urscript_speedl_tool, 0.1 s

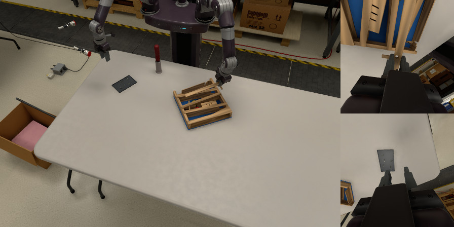R -457 1146 1371, 0 100 0, -76 0 65, 38. L 250 1222 1197, -12 95 27, -39 -30 87, 19. Base. Camera 1372, -3 78 62, 100 4 0

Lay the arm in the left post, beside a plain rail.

speedl(in_tool([-0.001, 0.004, 0.001, 0.00, 0.00, 0.00]), a=5) # right
rq_move(153) # right
speedl(in_tool([0.001, 0.004, -0.001, 0.00, 0.00, 0.00]), a=5) # left
rq_move(255) # left
set_base([-0.155, -0.179, -0.01])
